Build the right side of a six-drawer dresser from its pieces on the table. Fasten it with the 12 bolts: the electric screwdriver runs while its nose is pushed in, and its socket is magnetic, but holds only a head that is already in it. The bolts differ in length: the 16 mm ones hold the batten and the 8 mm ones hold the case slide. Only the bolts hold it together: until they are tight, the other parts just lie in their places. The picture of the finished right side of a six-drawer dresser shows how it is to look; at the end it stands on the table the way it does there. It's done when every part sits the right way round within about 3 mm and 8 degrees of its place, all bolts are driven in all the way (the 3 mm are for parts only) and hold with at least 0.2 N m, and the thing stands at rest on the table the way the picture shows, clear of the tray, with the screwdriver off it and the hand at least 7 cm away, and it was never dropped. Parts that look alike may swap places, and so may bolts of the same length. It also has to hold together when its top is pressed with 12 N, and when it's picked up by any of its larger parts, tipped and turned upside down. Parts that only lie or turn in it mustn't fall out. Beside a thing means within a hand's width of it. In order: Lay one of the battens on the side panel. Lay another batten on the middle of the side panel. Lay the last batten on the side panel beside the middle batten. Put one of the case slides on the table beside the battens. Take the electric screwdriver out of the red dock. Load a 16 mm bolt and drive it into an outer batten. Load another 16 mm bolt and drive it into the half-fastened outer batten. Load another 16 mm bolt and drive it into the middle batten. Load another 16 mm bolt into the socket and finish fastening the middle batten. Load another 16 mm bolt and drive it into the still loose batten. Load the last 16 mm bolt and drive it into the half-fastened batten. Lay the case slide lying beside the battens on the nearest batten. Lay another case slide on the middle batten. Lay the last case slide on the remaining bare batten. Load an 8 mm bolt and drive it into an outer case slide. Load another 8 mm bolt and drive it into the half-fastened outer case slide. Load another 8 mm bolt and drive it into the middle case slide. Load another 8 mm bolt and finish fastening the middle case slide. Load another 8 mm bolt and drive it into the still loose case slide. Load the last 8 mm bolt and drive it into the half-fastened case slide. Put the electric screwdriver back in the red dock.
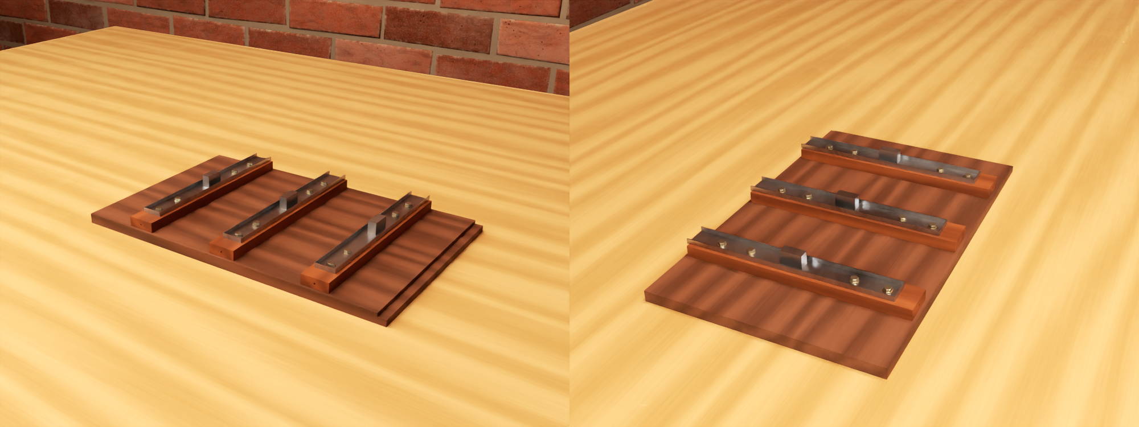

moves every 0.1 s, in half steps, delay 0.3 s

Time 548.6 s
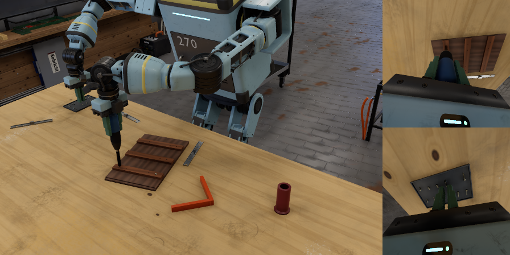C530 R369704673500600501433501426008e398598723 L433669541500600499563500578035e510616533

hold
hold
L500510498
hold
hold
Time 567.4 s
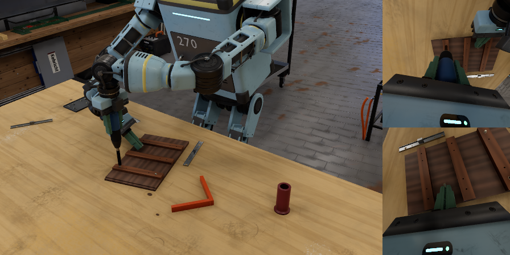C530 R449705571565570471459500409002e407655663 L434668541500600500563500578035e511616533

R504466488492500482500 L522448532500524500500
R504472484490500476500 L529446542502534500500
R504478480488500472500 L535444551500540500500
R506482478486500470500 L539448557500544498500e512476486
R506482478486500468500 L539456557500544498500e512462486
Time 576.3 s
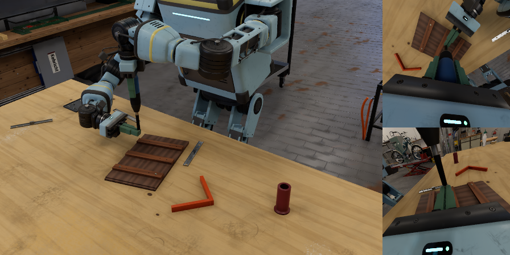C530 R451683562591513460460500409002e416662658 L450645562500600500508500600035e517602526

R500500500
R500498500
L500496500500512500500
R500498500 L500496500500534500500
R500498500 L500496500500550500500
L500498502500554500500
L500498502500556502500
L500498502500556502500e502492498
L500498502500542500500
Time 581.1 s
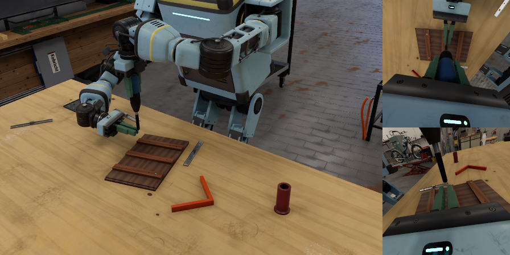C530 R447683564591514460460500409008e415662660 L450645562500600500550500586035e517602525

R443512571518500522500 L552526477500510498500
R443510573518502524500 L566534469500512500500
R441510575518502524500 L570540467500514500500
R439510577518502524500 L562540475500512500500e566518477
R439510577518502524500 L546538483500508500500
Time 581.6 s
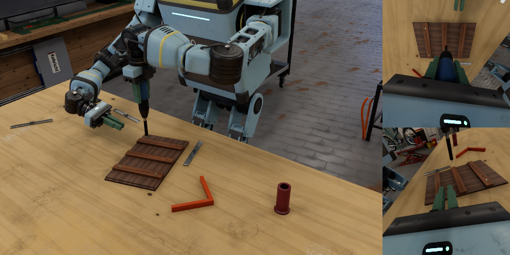C530 R430686583585536462457505410008e405653677 L461651557500600500557500582035e528606519

R439512577518504526500 L530534488500506498500
R441514577518504524500 L518528492
R441510577516504524500 L508518496
R441510579516504524500 L502512498
R439510581518504526500 L500504498
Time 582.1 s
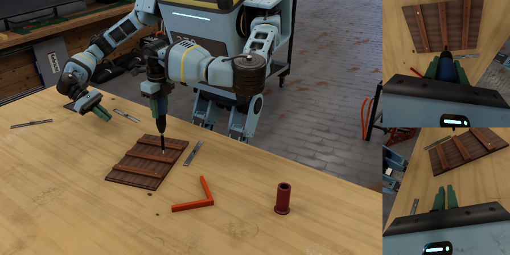C530 R414690604573560467453510413008e398641694 L472662552500600500563500578035e540611516

R437512579518504526500 L500502500
R435512577516504526500
R437512577516506524500
R437510575516506526500
R437512575516506526500
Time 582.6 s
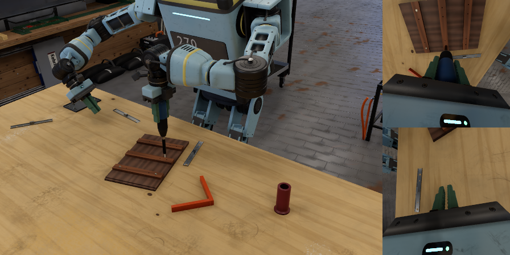C530 R397693626554580476446511416008e396626708 L473664551500600500563500578035e541612516

R437510575514506526500
R435510577514506526500
R435510577514506526500
R435510579514508526500
R433506581514508526500
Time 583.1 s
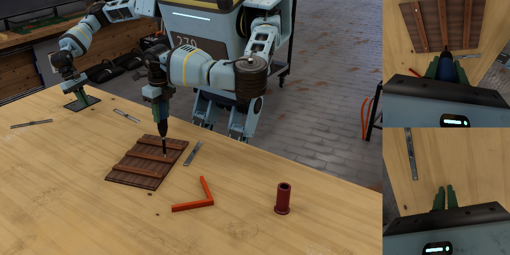C530 R380695647532594486439509421008e396612717 L472664551500600500563500578035e541612516

R433506577514506526500
R441510569512506524500
R453516557510506522500
R467522540506504516500
R480524526504502508500
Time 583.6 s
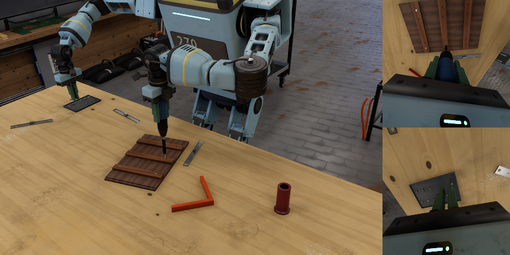C530 R364697667510599496433504426008e397602721 L472664551500600500563500578035e541612516

R490520510502502504500
R498514502
hold
hold
R500500498
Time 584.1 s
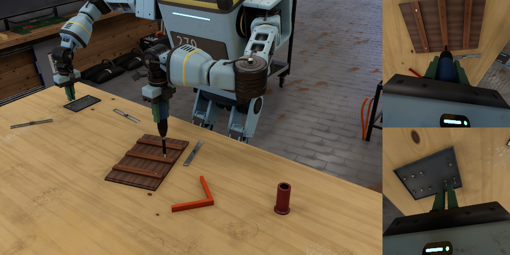C530 R358703675500600500431500428008e398601722 L472664551500600500563500578035e541612516

hold
R500500500
hold
hold
hold
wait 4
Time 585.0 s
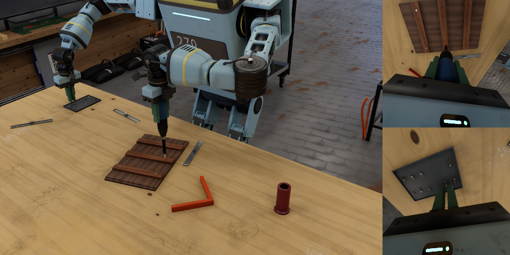C530 R358703674500600500430500428008e398602721 L472664551500600500563500578035e541612516

hold
hold
hold
hold
hold
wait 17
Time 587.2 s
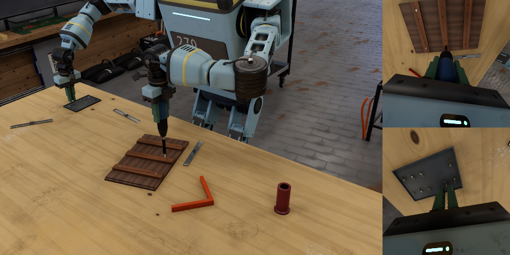C530 R358703674500600500430500428008e398602721 L472664551500600500563500578035e541612516

hold
hold
hold
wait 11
L502500498
L506502494
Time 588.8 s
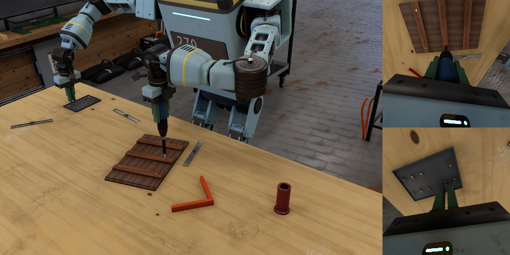C530 R358703674500600500430500428008e398602721 L472664551500600500563500578035e541612516

L506506494
R500500500 L506506496
L504506496
L502504498
hold
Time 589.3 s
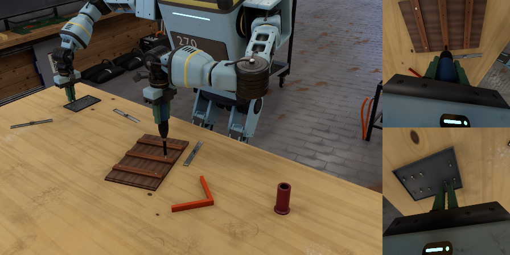C530 R358703674500600500430500428008e398602721 L474665550500600500563500578035e542613515

L500502500
hold
hold
hold
hold
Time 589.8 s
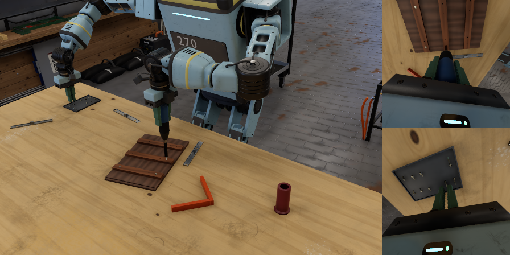C530 R358703674500600500430500428008e398602721 L474667550500600500563500578035e543613515

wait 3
L500500500
hold
L500502500
L500502500
L500502500
L500502500
hold
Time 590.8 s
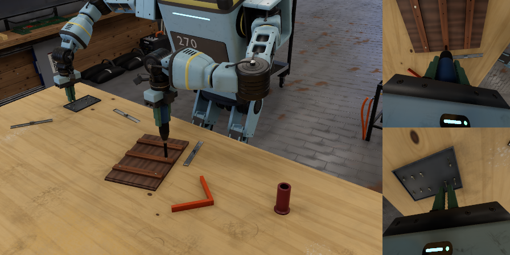C530 R358703674500600500430500428008e398602721 L474667550500600500563500578035e543614515

hold
hold
hold
Le502520504
hold
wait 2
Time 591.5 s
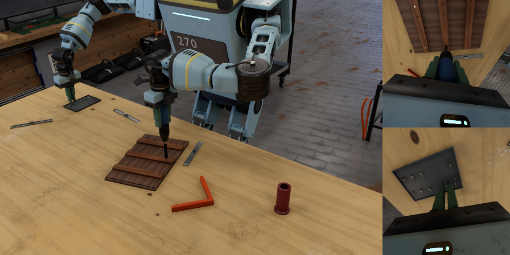C530 R358703674500600500430500428008e398602721 L474668550500600500563500578035e543616516

L500502500
L500506500
L500510500
L500512500
L500510500
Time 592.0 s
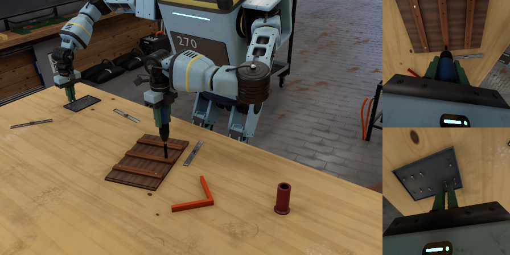C530 R358703675500600500430500428008e398602721 L474668550500600500563500578035e543617516

L500508500
hold
L500506500500500502500
Le504518502
L500508500
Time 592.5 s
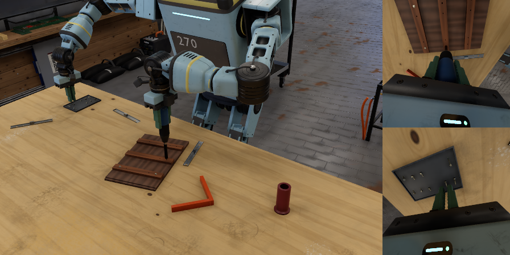C530 R358703675500600500430500428008e398602721 L474669550501600500563499578035e543617516

hold
hold
hold
hold
L500508500
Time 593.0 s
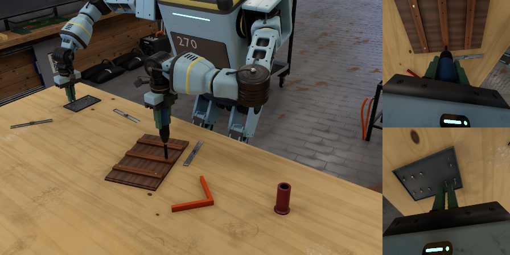C530 R358703675500600500430500428008e398602721 L474669550500600500563500578035e543619517

hold
hold
hold
L500508500
hold
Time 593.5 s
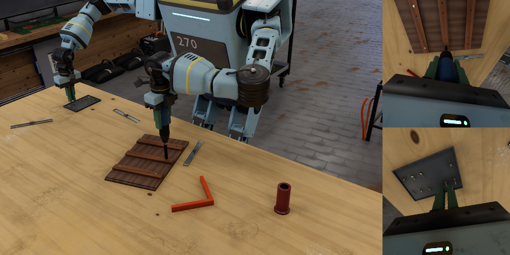C530 R358703675500600500430500428008e398602721 L474669550500600500563500578035e543619517

hold
hold
hold
L500508500
hold
